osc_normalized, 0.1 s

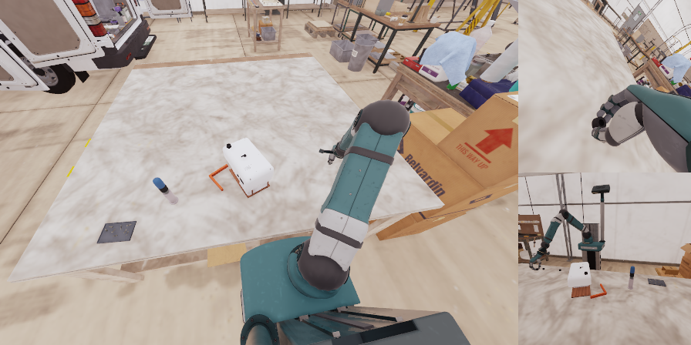R 556 -333 121, 0 0 -100, 82 -58 0, 18, tips 16 30 124, 24 64 125, 6 63 125. Base. Camera 12 161 846, 59 -10 -80, -17 -99 0

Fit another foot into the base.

[0.065, 0.117, 0.036, 0.003, 0.002, 0.057, 0.93, 0.000, 0.000, 0.000, 0.000, 0.000, 0.000, 0.000, 0.000, 0.000, 0.000, 0.000, 0.000]
